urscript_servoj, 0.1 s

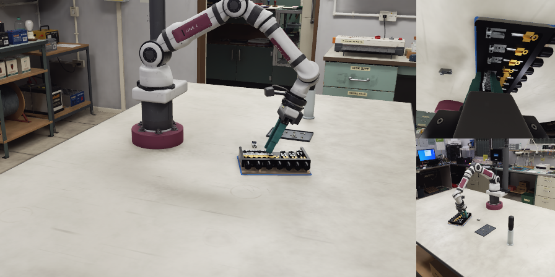R joints -1 54 83 -31 79 -37, 381 -29 40, -38 -15 -91, 36 -93 0, 21. Camera 661 -1350 532, -32 89 -33, 94 34 1
servoj([-0.0134, 0.9349, 1.4470, -0.5429, 1.3747, -0.6542])
rq_move(187)

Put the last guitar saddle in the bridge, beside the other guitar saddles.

sync()
